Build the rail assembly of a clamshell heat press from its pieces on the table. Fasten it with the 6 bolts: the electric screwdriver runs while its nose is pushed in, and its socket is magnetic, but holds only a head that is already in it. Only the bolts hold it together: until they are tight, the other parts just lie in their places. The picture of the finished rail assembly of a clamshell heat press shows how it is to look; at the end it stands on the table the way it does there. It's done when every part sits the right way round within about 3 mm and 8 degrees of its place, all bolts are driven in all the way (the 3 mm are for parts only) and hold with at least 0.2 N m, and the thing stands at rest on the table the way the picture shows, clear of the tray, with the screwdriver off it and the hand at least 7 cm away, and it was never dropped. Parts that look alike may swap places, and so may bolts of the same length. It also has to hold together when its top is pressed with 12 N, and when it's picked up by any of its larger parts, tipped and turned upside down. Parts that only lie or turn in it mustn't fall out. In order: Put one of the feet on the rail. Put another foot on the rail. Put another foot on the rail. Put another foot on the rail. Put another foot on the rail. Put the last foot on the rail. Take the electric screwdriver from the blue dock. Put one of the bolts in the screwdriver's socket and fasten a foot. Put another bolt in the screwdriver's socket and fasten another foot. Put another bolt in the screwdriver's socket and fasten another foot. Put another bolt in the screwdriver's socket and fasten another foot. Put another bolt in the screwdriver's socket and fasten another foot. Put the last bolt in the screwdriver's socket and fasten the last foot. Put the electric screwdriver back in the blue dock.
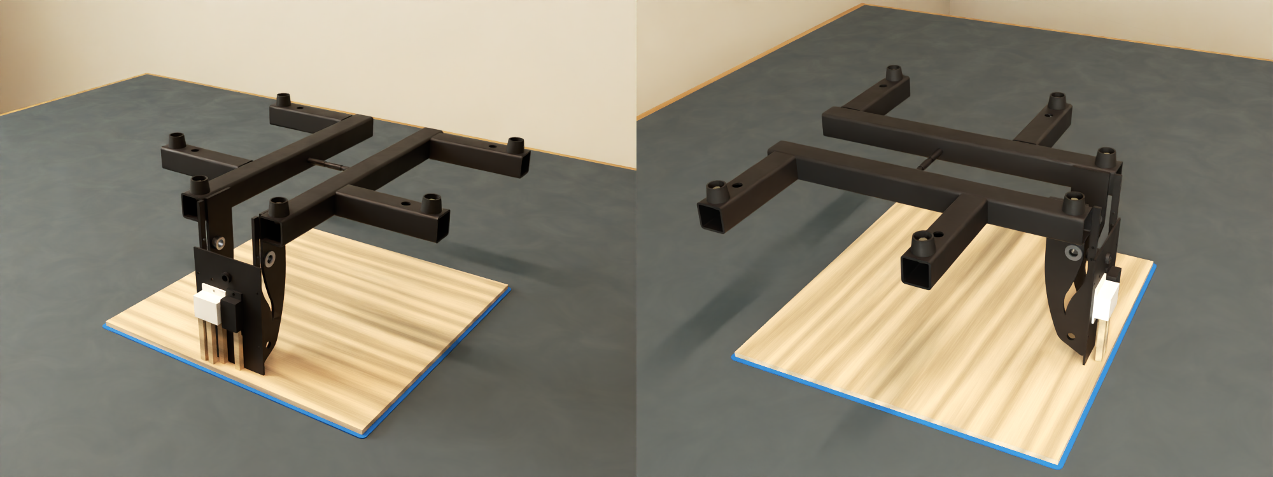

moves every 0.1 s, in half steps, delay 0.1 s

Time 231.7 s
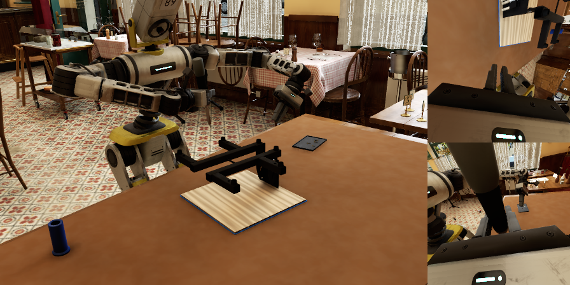C522 R488589586550511586587496450029e389563539 L555633635450576458431436467010e546586720

R442514456491500509500 L534516525537454513500
R447516462491500509500 L534516525535454513500
R453518468493500509500 L532514524535452511500
R462520471494500506500e468516507 L532516526535450511500
R468524476494500504500 L532516524533450511500e502494498
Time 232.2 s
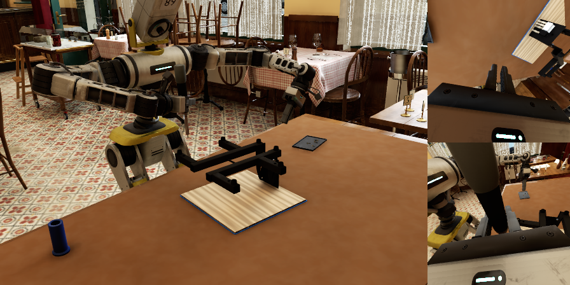C522 R473594575549522585587499450029e377564542 L565637642458583465464449422010e546586720

R479526486494500504500 L534516523531450510500
R489526493 L534516523531448508500
R496524496 L532518526531448508500
R500518498 L534518523529448508500
R500510500 L534518523529446508500
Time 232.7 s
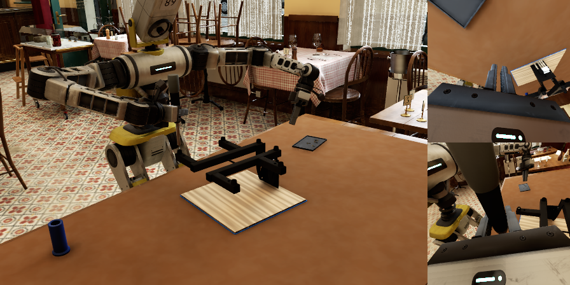C522 R469601572548525584587500450029e376566542 L574642649466590472512474404010e546585719

L534518525527446506500
L534518525526444504500
L534518523526444504500
L532518524524444502500
L532518524522444502500
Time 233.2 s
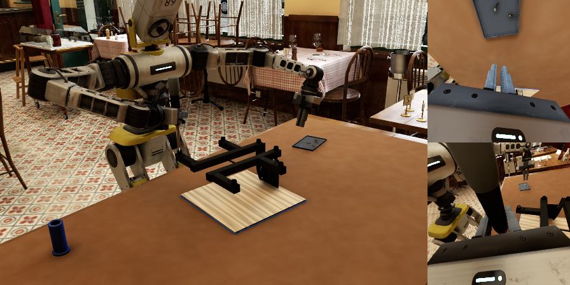C522 R469602572548525584587499450029e376567542 L583647655474594479561499421010e547585717

L532520524520444500500
L532520522520444500500
R500498500 L532520524520442498500
L532520524520442498500
L530522524518442499500
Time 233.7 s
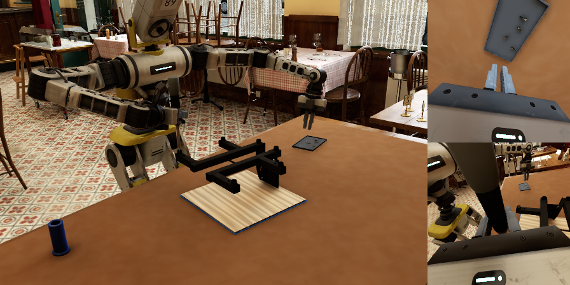C522 R469601572548525584587499450029e376566542 L592653662484598487593511466010e548586715

L530524524516442497500
L532526522516440495500
L530526520514440495500e505500488
L528528520511442493500
L526530518511442491500
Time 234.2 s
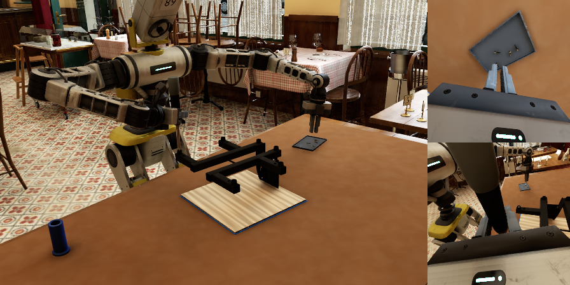C522 R469601572548525584587500450029e376567542 L601660668492600494597509523010e549587712

L519534515511442493500
L513536511509448493500
L506532506506466494500
L502526502
L500514500
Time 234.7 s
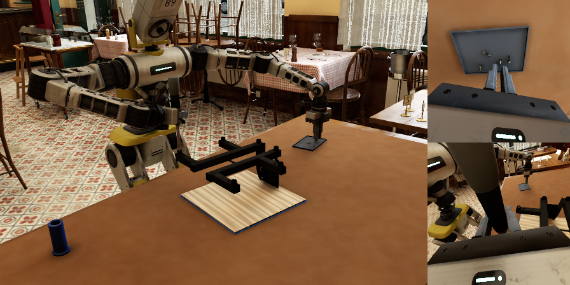C522 R469601572548525584587499450029e376567542 L605669671500600501579499562010e549590710

L500504500
L500500500
hold
hold
hold
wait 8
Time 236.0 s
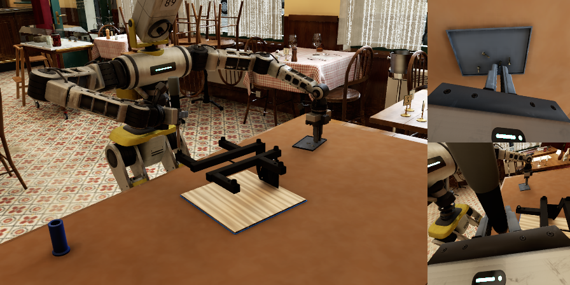C522 R469601572548525584587499450029e376567542 L605670671500600501579499562010e549590709

hold
hold
hold
hold
hold
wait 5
